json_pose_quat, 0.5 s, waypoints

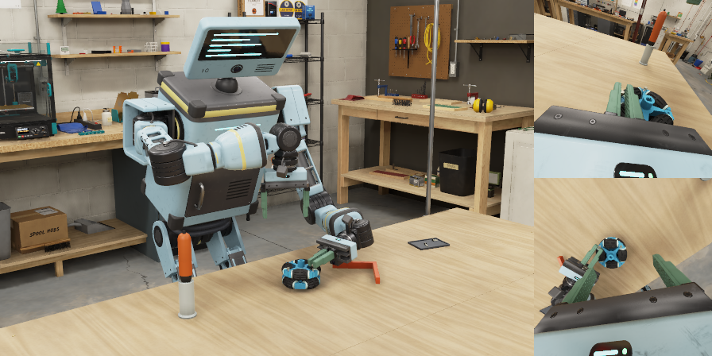R 483 -73 224, 0 0 -100, -50 -86 0, 100. L 525 -4 79, 13 -98 -17, -99 -13 1, 8. Base. Camera 1824 -1125 707, -78 58 -22, 60 80 -1
{"right": {"position": [0.483, -0.073, 0.224], "rotation": [0.000, 0.965, -0.261, 0.000], "gripper": 0.100}, "left": {"position": [0.525, -0.004, 0.079], "rotation": [0.426, 0.577, -0.502, 0.484], "gripper": 0.008}, "base": [0.000, 0.000, 0.000]}

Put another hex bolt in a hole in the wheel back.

{"left": {"position": [0.525, -0.004, 0.075], "gripper": 0.000}}
